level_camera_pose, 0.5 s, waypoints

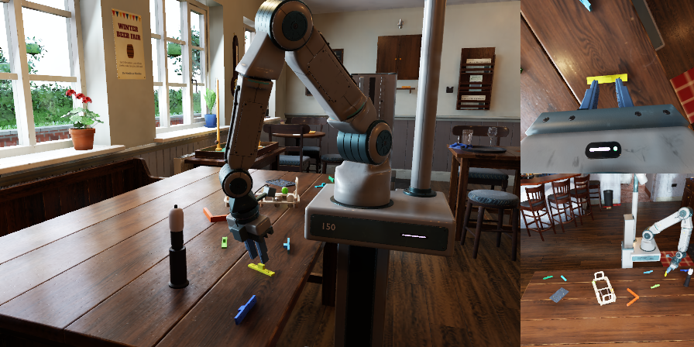R -3 399 945, 24 94 25, 71 0 -70, 29. Base. Camera 444, 0 19 98, 100 0 0
R499600486524594525571500430029 B500500500

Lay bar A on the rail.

R500606487524594525572500430029
